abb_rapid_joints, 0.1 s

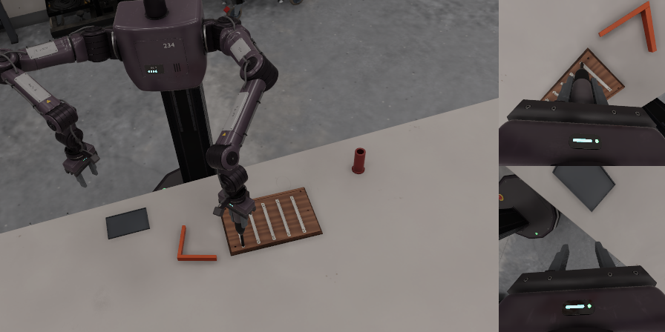R joints 110 66 -119 119 -76 2 -99, 401 -289 927, 0 1 -100, 87 -50 0, 50. L joints 102 22 -127 61 -66 25 90, 621 226 920, 1 0 -100, -65 -76 0, 31. Torso joints 742. Base. Camera 1642 324 2324, -66 -3 -75, 3 100 -7
T_ROB_R: MoveAbsJ [109.6,65.6,-119.4,118.6,-76.1,1.6,-98.9], vmax, fine, tool0;
T_ROB_R: g_MoveTo 49.8;
T_ROB_L: MoveAbsJ [102.3,22.1,-126.7,60.6,-66.1,24.9,90.3], vmax, fine, tool0;
T_ROB_L: g_MoveTo 31.4;
Set_torso [741.6];
Set_base [0.0,0.0,0.0];

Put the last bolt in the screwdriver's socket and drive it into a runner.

T_ROB_R: MoveAbsJ [109.6,65.5,-119.3,118.5,-76.1,1.7,-98.9], vmax, fine, tool0;
T_ROB_L: MoveAbsJ [102.3,22.4,-126.3,62.1,-65.8,23.5,91.3], vmax, fine, tool0;
T_ROB_L: g_MoveTo 0.0;
